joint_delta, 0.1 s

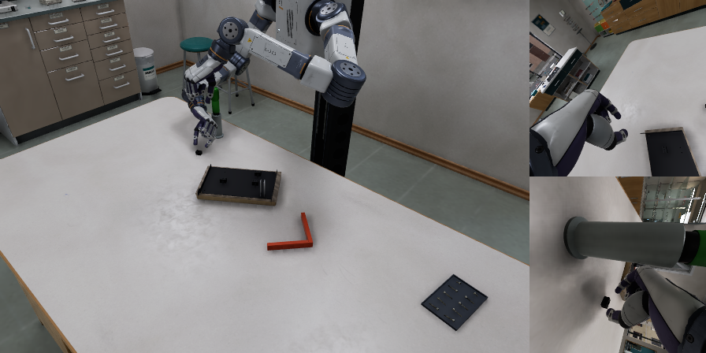R joints 25 19 -44 82 83 -57 -132, 502 39 35, 54 54 -64, -71 71 0, 20, tips 15 23 125, 15 71 125, 6 44 74, -10 40 66, -21 39 60. L joints 61 64 -46 113 66 -79 32, 550 300 340, 0 0 -100, -98 17 0, 11, tips 15 -28 124, 15 -66 125, 6 -44 74, -10 -40 66, -21 -39 60. Torso joints 748. Base. Camera 809 1374 856, -32 -74 -59, -92 39 0

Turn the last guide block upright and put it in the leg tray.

R502497499495500500498500t500500500i499500500m500500500r500500500l500500500 L500500500500500500500499t500499500i500501500m500500500r500500499l500500500 B500500500
